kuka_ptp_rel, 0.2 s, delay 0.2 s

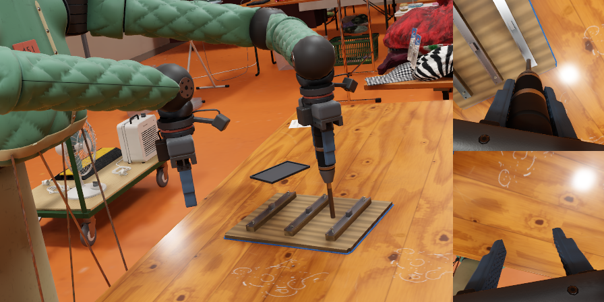R joints 95 54 -112 127 -100 74 44, 600 -213 201, 0 0 -100, 50 -87 0, 60. L joints 74 27 -83 93 75 -91 105, 805 19 192, 0 1 -100, 64 -77 -1, 35. Torso joints 756. Camera 1190 -1274 635, -41 87 -29, 91 38 -15

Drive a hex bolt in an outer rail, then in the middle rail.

L: PTP_REL {A1 -0.19, A2 -0.10, A3 -0.06, A4 -0.23, A5 -0.18, A6 0.16, A7 -0.11}
L: GRIP(25.2)
